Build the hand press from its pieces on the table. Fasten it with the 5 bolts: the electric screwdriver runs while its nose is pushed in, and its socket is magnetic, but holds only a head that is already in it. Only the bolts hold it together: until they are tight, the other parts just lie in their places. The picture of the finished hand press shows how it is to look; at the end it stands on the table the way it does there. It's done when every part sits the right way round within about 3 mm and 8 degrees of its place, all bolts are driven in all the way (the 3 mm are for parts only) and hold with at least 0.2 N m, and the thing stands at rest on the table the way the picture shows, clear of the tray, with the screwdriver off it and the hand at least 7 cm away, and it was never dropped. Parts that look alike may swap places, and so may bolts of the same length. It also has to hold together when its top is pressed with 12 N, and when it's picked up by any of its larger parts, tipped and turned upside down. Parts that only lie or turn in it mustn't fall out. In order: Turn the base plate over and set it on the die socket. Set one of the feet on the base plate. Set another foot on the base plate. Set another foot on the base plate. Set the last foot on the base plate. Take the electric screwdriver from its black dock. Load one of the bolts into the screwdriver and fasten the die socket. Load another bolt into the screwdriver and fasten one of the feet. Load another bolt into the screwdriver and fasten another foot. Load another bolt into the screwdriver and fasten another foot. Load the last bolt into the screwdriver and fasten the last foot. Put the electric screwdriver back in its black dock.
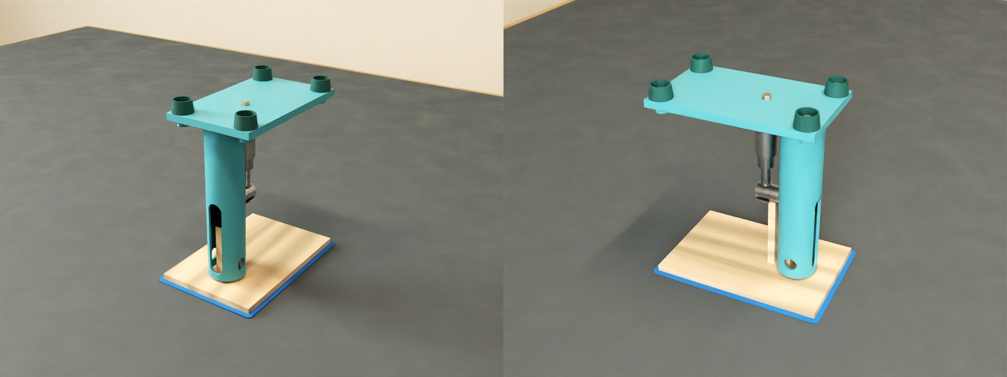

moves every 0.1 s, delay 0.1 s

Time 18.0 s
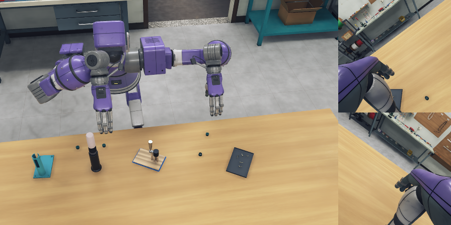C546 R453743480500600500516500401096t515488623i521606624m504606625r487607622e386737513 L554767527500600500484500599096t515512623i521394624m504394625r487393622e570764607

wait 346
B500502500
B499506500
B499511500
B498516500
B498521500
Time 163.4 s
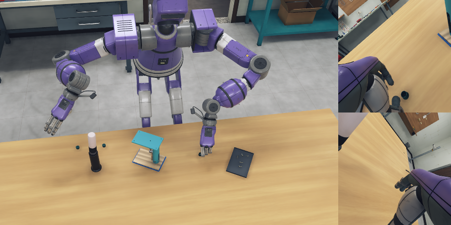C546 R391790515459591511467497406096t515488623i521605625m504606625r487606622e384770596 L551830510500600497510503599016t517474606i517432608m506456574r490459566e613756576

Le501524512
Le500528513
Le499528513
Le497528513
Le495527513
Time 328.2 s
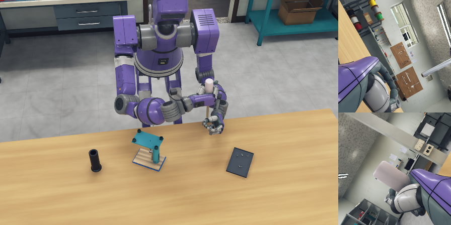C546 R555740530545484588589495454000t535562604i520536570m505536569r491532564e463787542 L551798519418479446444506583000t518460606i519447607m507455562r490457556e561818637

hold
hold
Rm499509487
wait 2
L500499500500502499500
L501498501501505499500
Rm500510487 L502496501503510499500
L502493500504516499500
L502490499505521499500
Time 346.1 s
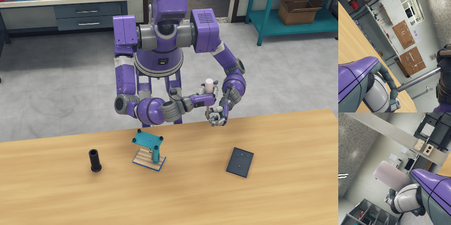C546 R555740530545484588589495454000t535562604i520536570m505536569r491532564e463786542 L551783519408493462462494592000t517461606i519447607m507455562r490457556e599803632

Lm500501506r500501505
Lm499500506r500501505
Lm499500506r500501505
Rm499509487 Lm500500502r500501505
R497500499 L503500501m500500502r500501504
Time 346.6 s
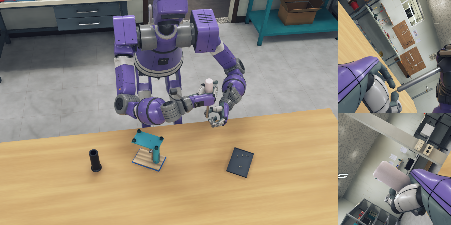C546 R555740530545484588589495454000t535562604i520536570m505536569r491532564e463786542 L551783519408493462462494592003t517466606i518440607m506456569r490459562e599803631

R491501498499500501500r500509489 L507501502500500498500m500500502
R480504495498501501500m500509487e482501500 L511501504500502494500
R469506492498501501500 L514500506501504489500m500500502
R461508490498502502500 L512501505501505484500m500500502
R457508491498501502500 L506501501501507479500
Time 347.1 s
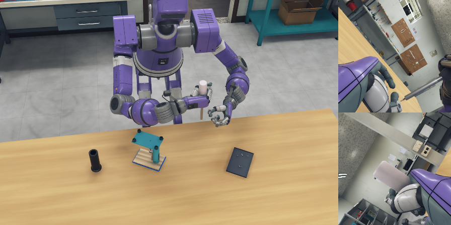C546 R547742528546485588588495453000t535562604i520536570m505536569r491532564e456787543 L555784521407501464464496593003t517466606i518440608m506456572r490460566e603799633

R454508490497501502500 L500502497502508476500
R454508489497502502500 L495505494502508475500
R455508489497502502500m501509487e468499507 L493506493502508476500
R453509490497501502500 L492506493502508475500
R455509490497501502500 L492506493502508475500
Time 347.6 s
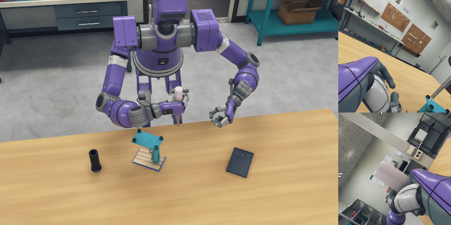C546 R523746523550490586586497449000t535562604i520536570m505536569r491532564e439789546 L555787520412542478479506597003t517466606i518440608m506456574r490460566e615788623

R455509489498501502500 L491506493502508475500
R459510489498501501500 L492505493502507476500
R465513490498501501500i502510487 L492504493502507478500
R475514493498501501500 L494504495501506482500
R486511496 L495503497501504488500
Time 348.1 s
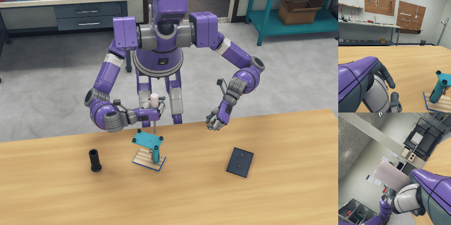C546 R501752517553494585585497447000t535562604i520536570m506536569r491532563e427788551 L552792516436577491496508600003t517466606i518440608m506456574r490460566e616783607

R495506499499500501500i501510487 L497501499500502493500
R499502500
L500500500
Rm500510487r499509490
hold
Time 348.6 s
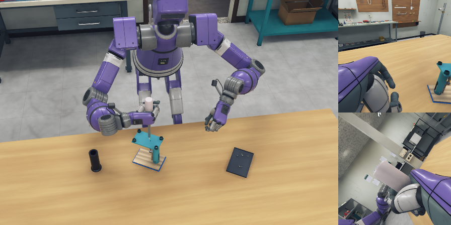C546 R497756516554495584584498446000t535562603i520536570m506536569r491532563e425789552 L551793515446584493501508600003t517466606i518440608m506456574r490460566e616782602

hold
hold
Rm499510487
hold
Ri501510487
hold
hold
hold
Rm500510488
hold
hold
hold
Rm501510487
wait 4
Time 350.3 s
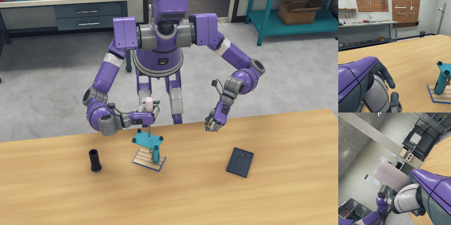C546 R497756516554495584584498446000t535563603i520536570m506536569r491532563e425788552 L551793515446584493500508600003t517466606i518440608m506456574r490460566e616782602

hold
hold
hold
hold
Rm500510488
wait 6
Rr499509491
hold
hold
Rm499509487
hold
hold
hold
Rr500509490
hold
Ri500510487m500510487
hold
hold
Ri501510487m501509487
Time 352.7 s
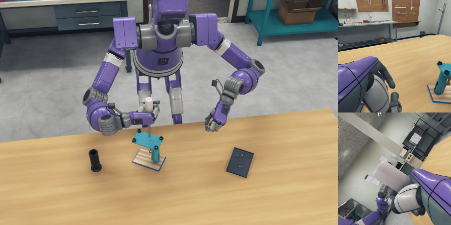C546 R497756516554495584584498446000t535563603i519536570m505536569r491532564e425788552 L551793515446584493500508600003t517466606i518440608m506456574r490460566e616782602

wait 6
Ri502510487
hold
hold
Rr499508489
hold
hold
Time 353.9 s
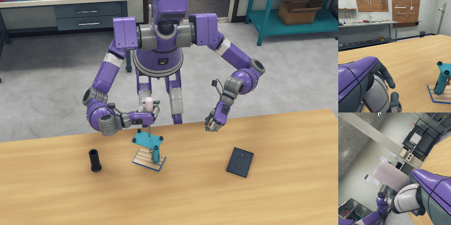C546 R497756516554495584584498446000t535563603i520536570m506536569r491532564e425788552 L551793515446584493500508600003t517466606i518440608m506456574r490460566e616782602

Rm500510488
Rr499509490
hold
hold
hold
Ri501510487
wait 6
Rm499510488
Rr500509491
hold
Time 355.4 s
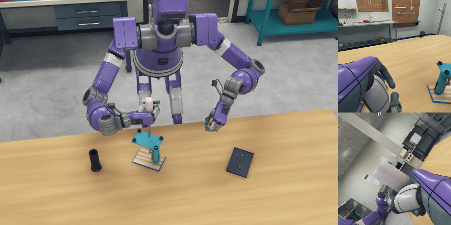C546 R497756516554495584584498446000t535563603i520536570m505536569r491532563e425788552 L551793515446584493500508600003t517466606i518440608m506456574r490460566e616782602

hold
hold
Rm500509487
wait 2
R501500500r499509490
R502501499m501510488
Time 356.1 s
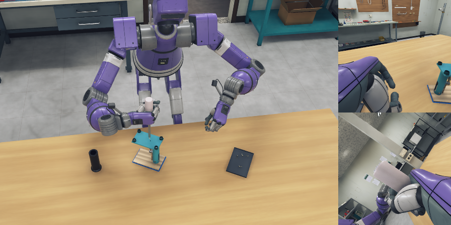C546 R497756516554495584584498446000t535563603i520536570m505536569r491532564e425788552 L551793515446584493500508600003t517466606i518440608m506456574r490460566e616782602

R502502499
R502503499
R502504499
R501504500
R500503500
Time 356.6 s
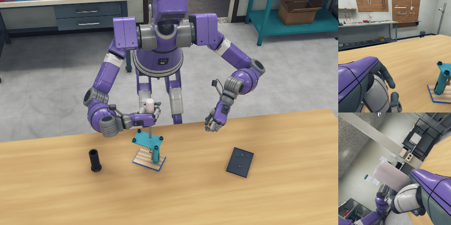C546 R498758515554495584584497446000t535563603i520536570m506536569r491532564e426789552 L551793515446584493500508600003t517466606i518440608m506456574r490460566e616782602

R500501500
hold
Rm500509487
Ri501510486
hold
hold
hold
hold
hold
hold
hold
Ri501510487
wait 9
Rm499510488
R499501501e497498500
R499502502
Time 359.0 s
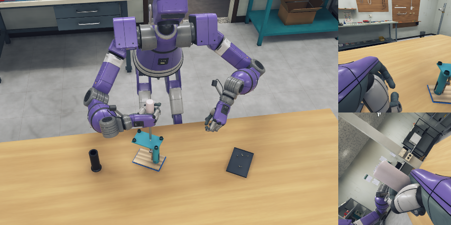C546 R498758515554495584584498446000t535563603i520536569m505536569r491532564e426789552 L551793515446584493500508600003t517466606i518440608m506456574r490460566e616782602

R499502501
R500502500
Rm500510488r500509489
R501501500
R501501500m501510488
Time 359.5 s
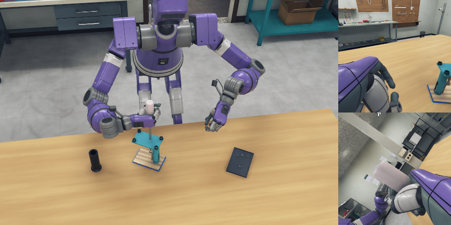C546 R498759516554495584584497446000t535563603i520536569m505536569r491532563e425789553 L551793515446584494500508600003t517466606i518440608m506456574r490460566e616782602

R501501500
hold
R500500500
Rr499509490
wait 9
Ri502510487
Rm500509487
hold
hold
hold
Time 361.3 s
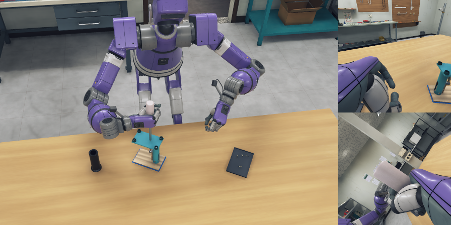C546 R498760515554495584584498446000t535563603i520536569m506536569r491532563e425789553 L551793515446584493500508600003t517466606i518440608m506456574r490460566e616782602

hold
hold
hold
Rr500509491
Ri501510487
hold
hold
hold
Rm500510488r499509491
hold
hold
hold
hold
hold
Ri501510488r499509490
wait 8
Ri501510487
hold
hold
hold
hold
hold
hold
R500500500
R501501500
R501502500
R501502501
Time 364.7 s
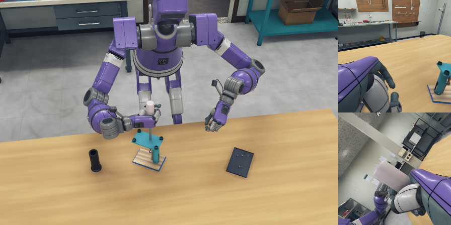C546 R499760515554495584584498446000t535563603i520536570m505536569r491532564e425789553 L551793515446584493500508600003t517466606i518440608m506456574r490460566e616782602

R501503501r500509490
hold
R500504500
hold
hold
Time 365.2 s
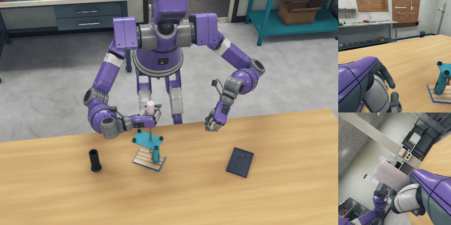C546 R499761516554497584584497446000t535563603i520536570m506536569r491532564e425790553 L551793516446584493500508600003t517466606i518440608m506456574r490460566e616782602

R499502500
hold
R500503500r499509490
Rm499509487
R501503499
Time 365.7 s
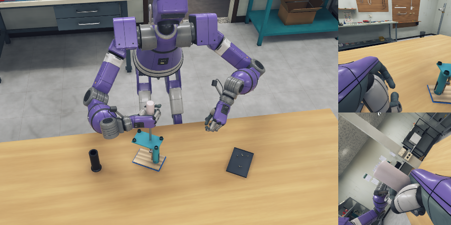C546 R499761516554497584584497446000t535563603i520536570m506536569r491532564e425790553 L551793516446584493500508600003t517466606i518440608m506456574r490460566e616782602

R501503499
R501503499
hold
R500503500
Rm500510487
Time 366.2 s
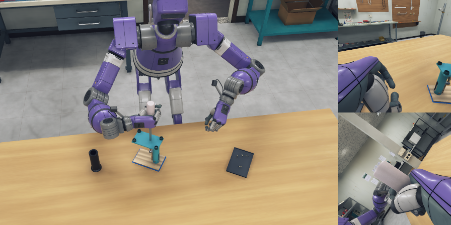C546 R499761516554497584584498446000t535563603i520536570m505536569r491532563e425790553 L551793516446584493500508600003t517466606i518440608m506456574r490460566e616782602

R499503501
hold
R500502500
R501502499
R502503499
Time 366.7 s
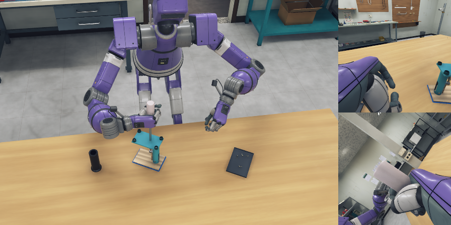C546 R499761516554497584584497446000t535563603i520536570m505536569r491532563e425790553 L551793516446584493500508600003t517466606i518440608m506456574r490460566e616782602

hold
Rm501510488
hold
R500503500
hold
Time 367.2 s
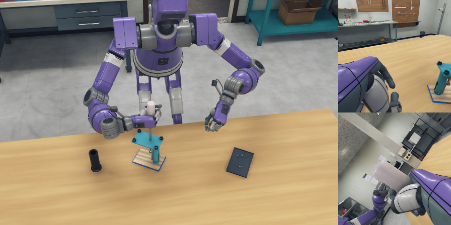C546 R499762516554497584584498446000t535563603i520536570m506536569r491532563e425790553 L551793516446584493500508600003t517466606i518440608m506456574r490460566e616782602

Ri502510487
hold
hold
hold
R500503499i501510487m499510487
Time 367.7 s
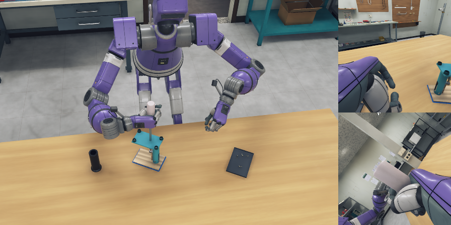C546 R499762516554497584584497446000t535563603i520536570m506536569r491532563e425790553 L551793516446584493500508600003t517466606i518440608m506456574r490460566e616782602

hold
R500503500
hold
hold
hold
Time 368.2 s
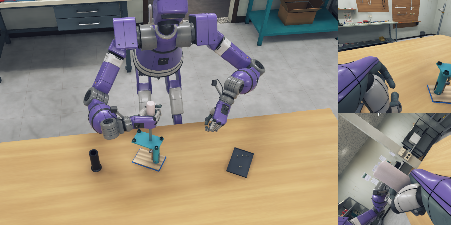C546 R499762516554497584584497446000t535563603i520536570m505536569r491532563e425790553 L551793516446584493500508600003t517466606i518440608m506456574r490460566e616782602

hold
hold
R500503499
hold
Rm500510488
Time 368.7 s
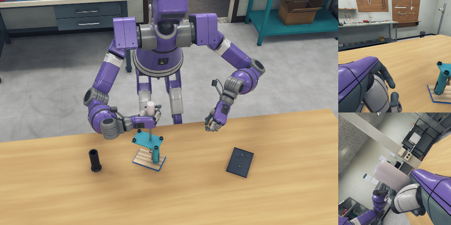C546 R499762516554497584584497446000t535563603i520536570m505536569r491532563e425790553 L551793516446584493500508600003t517466606i518440608m506456574r490460566e616782602

Rr499509491
R500503500
hold
hold
hold
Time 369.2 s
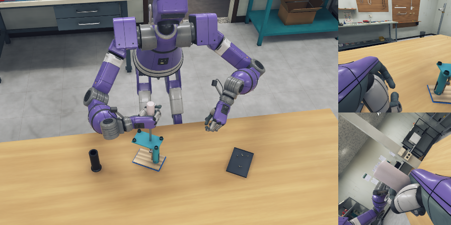C546 R499762516554497584584497446000t535563603i520536570m505536569r491532563e425790553 L551793516446584493500508600003t517466606i518440608m506456574r490460566e616782602

hold
Ri501510487
R500503500
hold
R500503499
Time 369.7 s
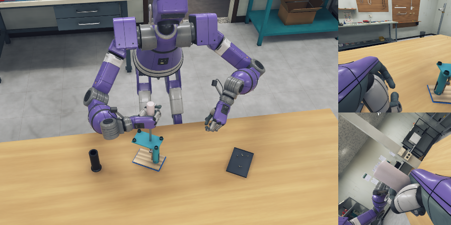C546 R499762516554497584584497446000t535563603i520536570m505536569r491532563e425790553 L551793516446584493500508600003t517466606i518440608m506456574r490460566e616782602

hold
Rm501509487
hold
R501503500
Rm500510488
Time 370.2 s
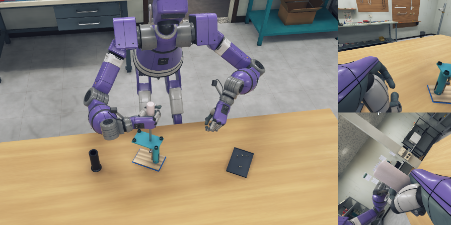C546 R499763516553497585584497447000t535563603i520536569m506535569r491532563e426790553 L551793516446584493500508600003t517466606i518440608m506456574r490460566e616782602

hold
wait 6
R500502499 L503502498501500499500
R500501499 L508506496501500498500
R500499499m499510488 L515511493501499495500
R499497499 L523516490501499492500
